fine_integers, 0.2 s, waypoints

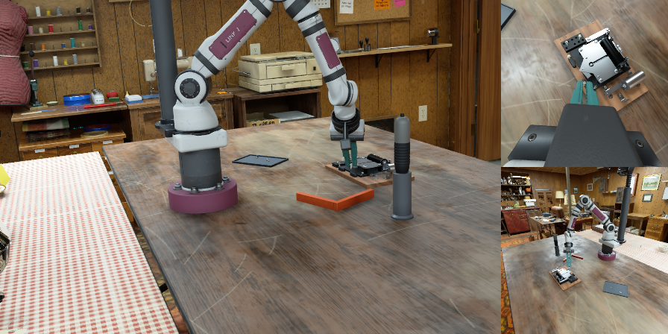R 397 -22 56, 32 49 -81, 82 -57 -2, 6. Camera -315 -1402 450, 29 92 -25, 95 -32 -7
39673,-2180,5550,-24276,-12669,-7627,640

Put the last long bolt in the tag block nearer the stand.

40090,-3140,5089,-24183,-12855,-8201,653
